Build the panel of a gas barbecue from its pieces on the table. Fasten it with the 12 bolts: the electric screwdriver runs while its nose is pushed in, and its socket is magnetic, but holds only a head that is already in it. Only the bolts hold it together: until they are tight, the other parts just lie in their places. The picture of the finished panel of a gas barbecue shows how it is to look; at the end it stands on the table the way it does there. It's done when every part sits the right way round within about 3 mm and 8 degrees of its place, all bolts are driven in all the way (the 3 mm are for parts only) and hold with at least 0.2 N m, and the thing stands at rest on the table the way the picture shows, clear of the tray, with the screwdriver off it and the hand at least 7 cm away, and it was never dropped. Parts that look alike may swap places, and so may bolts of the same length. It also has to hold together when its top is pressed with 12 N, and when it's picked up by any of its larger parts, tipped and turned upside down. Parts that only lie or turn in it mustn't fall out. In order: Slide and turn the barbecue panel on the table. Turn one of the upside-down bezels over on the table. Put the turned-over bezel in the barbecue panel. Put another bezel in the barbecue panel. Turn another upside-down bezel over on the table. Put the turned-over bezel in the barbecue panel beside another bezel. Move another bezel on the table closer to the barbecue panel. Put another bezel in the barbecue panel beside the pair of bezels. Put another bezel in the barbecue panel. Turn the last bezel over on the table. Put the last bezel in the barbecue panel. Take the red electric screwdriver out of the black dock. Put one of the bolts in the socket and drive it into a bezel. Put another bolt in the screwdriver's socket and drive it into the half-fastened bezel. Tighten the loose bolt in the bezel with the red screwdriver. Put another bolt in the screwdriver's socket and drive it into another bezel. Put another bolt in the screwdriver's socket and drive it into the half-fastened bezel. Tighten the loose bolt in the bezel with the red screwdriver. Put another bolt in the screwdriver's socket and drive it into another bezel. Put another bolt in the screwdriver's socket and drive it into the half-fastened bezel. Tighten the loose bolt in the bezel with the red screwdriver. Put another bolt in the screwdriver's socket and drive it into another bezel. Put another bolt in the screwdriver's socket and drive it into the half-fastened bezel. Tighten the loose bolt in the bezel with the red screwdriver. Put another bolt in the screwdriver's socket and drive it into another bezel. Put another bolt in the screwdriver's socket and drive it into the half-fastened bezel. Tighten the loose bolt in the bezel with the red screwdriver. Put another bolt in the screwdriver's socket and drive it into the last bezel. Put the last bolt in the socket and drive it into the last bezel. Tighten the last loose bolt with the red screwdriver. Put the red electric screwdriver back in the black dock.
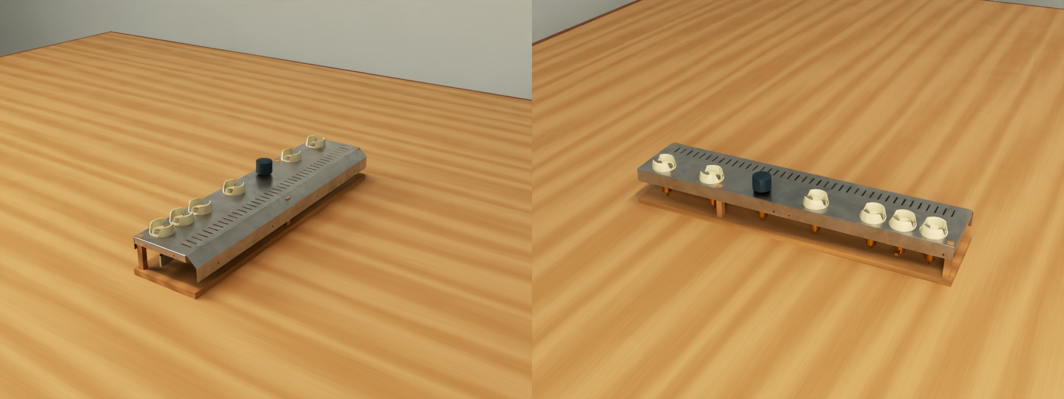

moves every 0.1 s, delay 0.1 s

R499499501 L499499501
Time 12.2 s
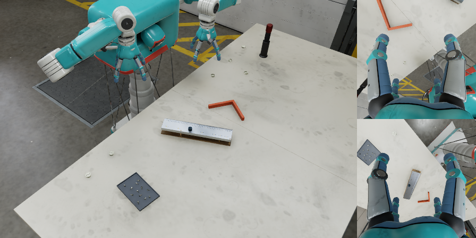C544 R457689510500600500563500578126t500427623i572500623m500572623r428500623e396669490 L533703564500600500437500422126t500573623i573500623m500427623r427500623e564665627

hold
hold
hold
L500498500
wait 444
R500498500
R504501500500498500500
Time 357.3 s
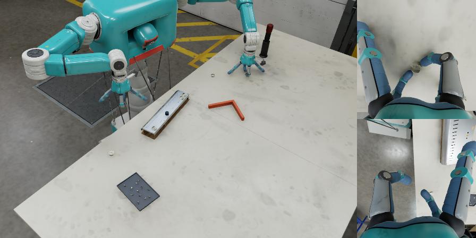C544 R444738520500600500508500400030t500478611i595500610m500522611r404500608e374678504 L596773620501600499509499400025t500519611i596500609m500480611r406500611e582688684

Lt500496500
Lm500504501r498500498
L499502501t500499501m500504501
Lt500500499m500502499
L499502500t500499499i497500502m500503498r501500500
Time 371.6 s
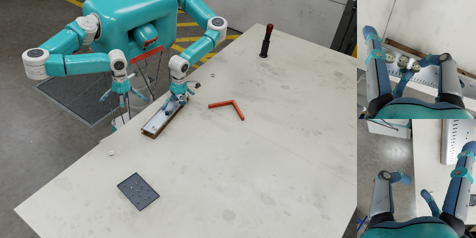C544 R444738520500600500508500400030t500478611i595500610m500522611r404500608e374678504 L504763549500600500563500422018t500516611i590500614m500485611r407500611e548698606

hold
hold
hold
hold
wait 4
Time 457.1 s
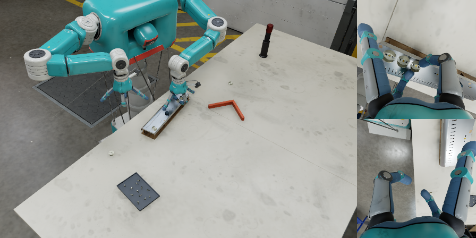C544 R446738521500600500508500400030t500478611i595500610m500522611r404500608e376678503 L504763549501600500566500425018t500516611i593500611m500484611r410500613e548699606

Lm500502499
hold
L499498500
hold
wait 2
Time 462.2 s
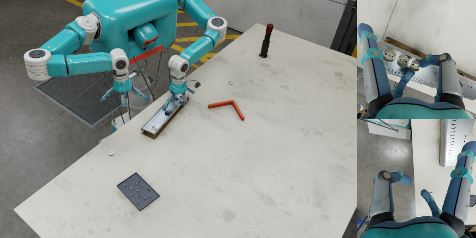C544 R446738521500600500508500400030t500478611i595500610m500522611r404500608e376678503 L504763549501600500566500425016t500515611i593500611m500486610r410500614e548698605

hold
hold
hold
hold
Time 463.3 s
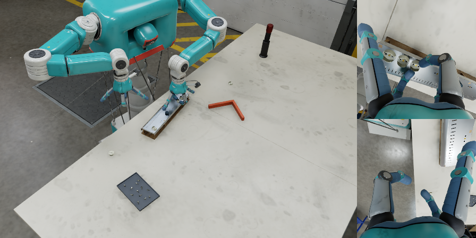C544 R446738521500600500508500400030t500478611i595500610m500522611r404500608e376678503 L504763549501600500566500424016t500515611i593500611m500486610r410500614e548698605

hold
hold
hold
hold
hold
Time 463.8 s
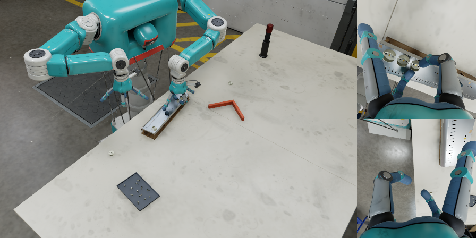C544 R446738521500600500508500400030t500478611i595500610m500522611r404500608e376678503 L504763549501600500566500424016t500515611i593500611m500486610r410500614e548698606

hold
hold
hold
hold
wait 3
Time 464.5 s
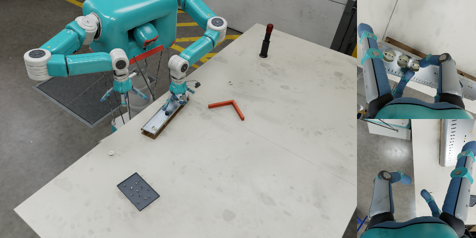C544 R446738521500600500508500400030t500478611i595500610m500522611r404500608e376678503 L504763549501600500566500425016t500515611i593500611m500485610r410500614e548698605

hold
hold
hold
hold
hold
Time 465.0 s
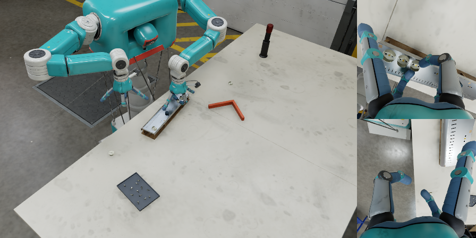C544 R446738521500600500508500400030t500478611i595500610m500522611r404500608e376678503 L504763549501600500566500425016t500515611i593500611m500486610r410500614e548698605

hold
hold
hold
hold
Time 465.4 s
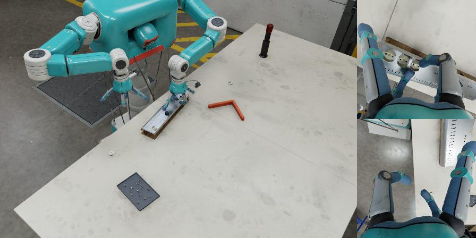C544 R446738521500600500508500400030t500478611i595500610m500522611r404500608e376678503 L504763549501600500566500424016t500515611i593500611m500485610r410500614e548698605

hold
hold
hold
hold
hold
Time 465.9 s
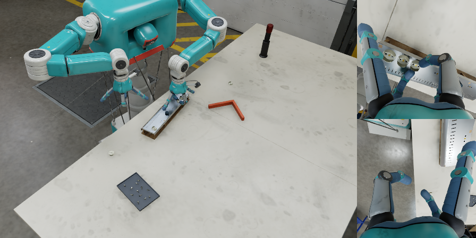C544 R446738521500600500508500400030t500478611i595500610m500522611r404500608e376678503 L504763549501600500566500424016t500515611i593500611m500486610r410500614e548698606

hold
hold
hold
hold
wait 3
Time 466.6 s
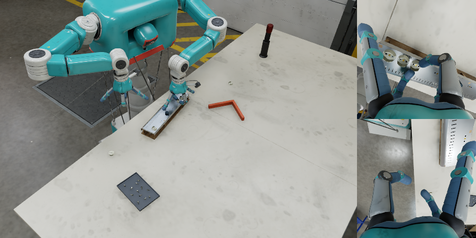C544 R446738521500600500508500400030t500478611i595500610m500522611r404500608e376678503 L504763549501600500566500425017t500516611i593500611m500485610r410500614e548698606

hold
hold
hold
hold
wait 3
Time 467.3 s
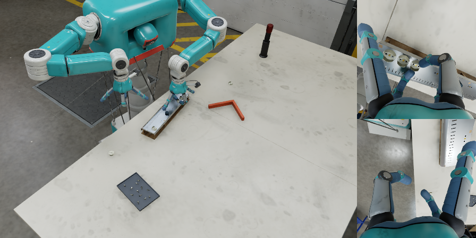C544 R446738521500600500508500400030t500478611i595500610m500522611r404500608e376678503 L504763549501600500566500424016t500515611i593500611m500486610r410500614e548698606

hold
hold
hold
hold
hold
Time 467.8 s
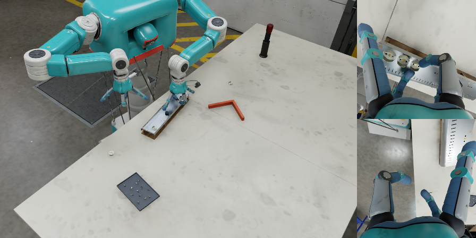C544 R446738521500600500508500400030t500478611i595500610m500522611r404500608e376678503 L504763549501600500566500424016t500515611i593500611m500485610r410500614e548698606

hold
hold
hold
hold
hold
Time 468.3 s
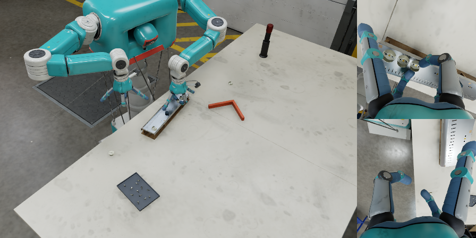C544 R446738521500600500508500400030t500478611i595500610m500522611r404500608e376678503 L504763549501600500566500424016t500515611i593500611m500486610r410500614e548698605

hold
hold
hold
hold
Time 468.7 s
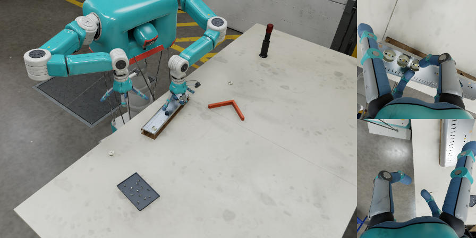C544 R446738521500600500508500400030t500478611i595500610m500522611r404500608e376678503 L504763549501600500566500424016t500515611i593500611m500486610r410500614e548698606

hold
hold
hold
hold
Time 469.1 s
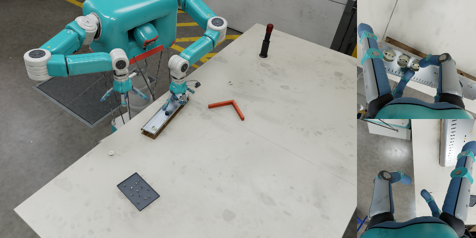C544 R446738521500600500508500400030t500478611i595500610m500522611r404500608e376678503 L504763549501600500566500425016t500515611i593500611m500486610r410500614e548698605

hold
hold
hold
hold
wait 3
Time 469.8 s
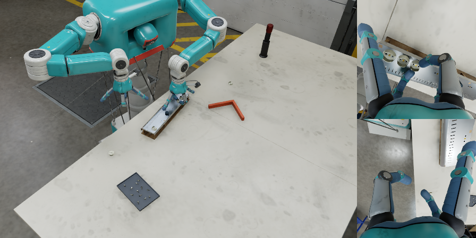C544 R446738521500600500508500400030t500478611i595500610m500522611r404500608e376678503 L504763549501600500566500425016t500515611i593500611m500485610r410500614e548698606

hold
hold
hold
hold
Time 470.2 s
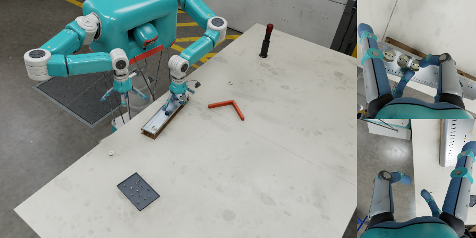C544 R446738521500600500508500400030t500478611i595500610m500522611r404500608e376678503 L504763549500600500566500424016t500515611i593500611m500486610r410500614e548698606

hold
hold
hold
hold
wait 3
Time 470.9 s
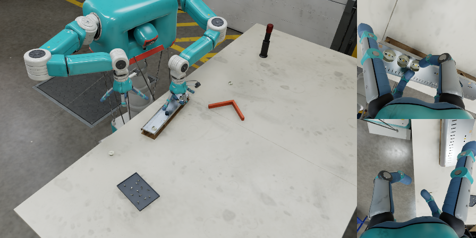C544 R446738521500600500508500400030t500478611i595500610m500522611r404500608e376678503 L504763549501600500566500425016t500515611i593500611m500485610r410500614e548698605

hold
hold
hold
hold
hold
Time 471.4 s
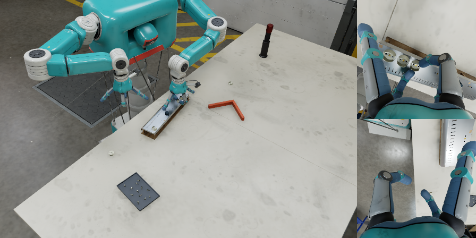C544 R446738521500600500508500400030t500478611i595500610m500522611r404500608e376678503 L504763549501600500566500425016t500515611i593500611m500486610r410500614e548698606

hold
hold
hold
hold
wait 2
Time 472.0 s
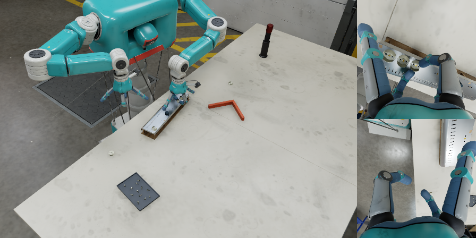C544 R446738521500600500508500400030t500478611i595500610m500522611r404500608e376678503 L504763549501600500566500425016t500515611i593500611m500486610r410500614e548698606

hold
hold
hold
hold
Lr498500498
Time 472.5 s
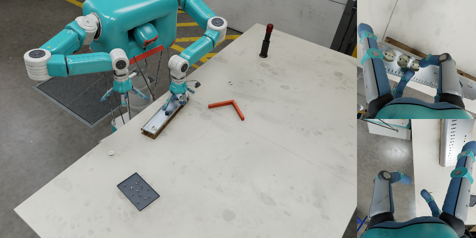C544 R446738521500600500508500400030t500478611i595500610m500522611r404500608e376678503 L504763549501600500566500425016t500515611i593500611m500486610r410500614e548698605

Li501500499m500499500r496500497
R500498501 Lt500502500i502500498m500497500r495500496
Lt500503501i503500497m500496501
hold
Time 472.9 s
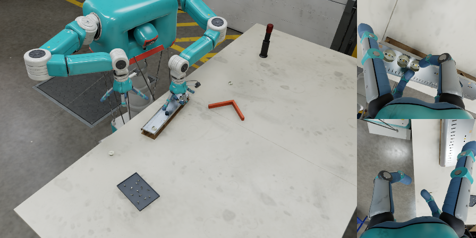C544 R446738521500600500508500400030t500478611i595500610m500522611r404500608e376678503 L504763549501600500566500425017t500516611i593500611m500485610r408500613e548698605

Lt500502500r497500497
Lt500503500m500497500
L499497501t500503500m500496500
L499495501m500497500r497500497
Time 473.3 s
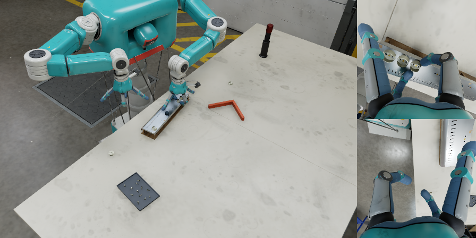C544 R446738521500600500508500400030t500478611i595500610m500522611r404500608e376678503 L504763549501600500566500425025t500520611i593500611m500481611r406500611e548698605

L501491502r498500498
L504487504t500501500m500499500
L511485508500502500500
L518485513500503500500t500501500m500499500
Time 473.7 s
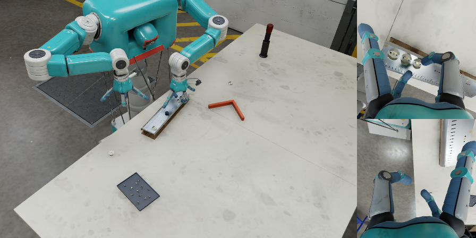C544 R446738521500600500508500400030t500478611i595500610m500522611r404500608e376678503 L505759550501600500565500424029t500521611i593500611m500478611r407500611e549697606

L528488520500505500500r498500498
L536492526500506500500t500501500m500499500
L541495529500506500500
L542496530500506500500t500501500m500499500r498500498
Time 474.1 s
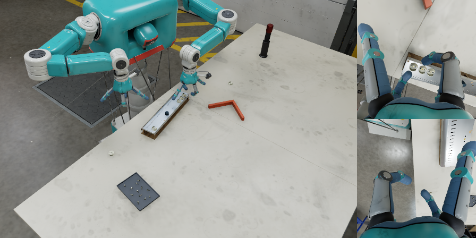C544 R446738521500600500508500400030t500478611i595500610m500522611r404500608e376678503 L519755560501600500559499419031t500522611i593500611m500478611r408500612e560694615

L542497530501507500500
L541499529501507500500r498500498
L539501528500506500500r498500498
L539502528500506500500r498500498
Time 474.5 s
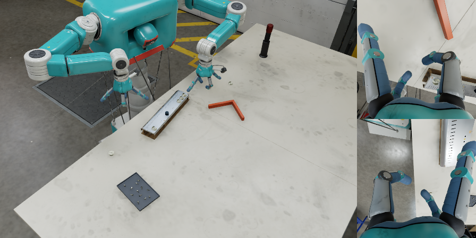C544 R446738521500600500508500400030t500478611i595500610m500522611r404500608e376678503 L537755572501600500551500414033t500523611i593500611m500477611r409500613e573692632

L539504528500507500500
L539506527500507500500r496500497
L540506527501506500500
L539506527501506500500
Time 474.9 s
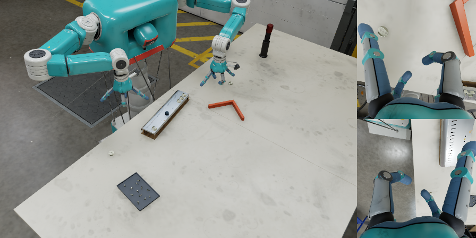C544 R446738521500600500508500400030t500478611i595500610m500522611r404500608e376678503 L555758584501600500542500409033t500523611i593500611m500477611r409500613e580691649

L535507526500505500500r497500497
L530507523500504500500r497500497
L522506517500503499500r497500497
L513504511500502499500
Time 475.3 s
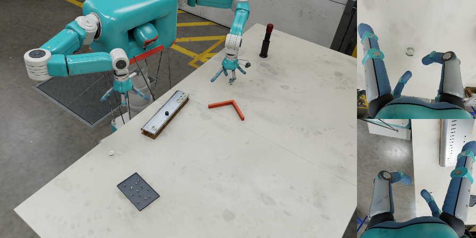C544 R446738521500600500508500400030t500478611i595500610m500522611r404500608e376678503 L569762595500600500535500406033t500523611i593500611m500477611r407500611e582690663

L506501506500501500500
hold
hold
hold
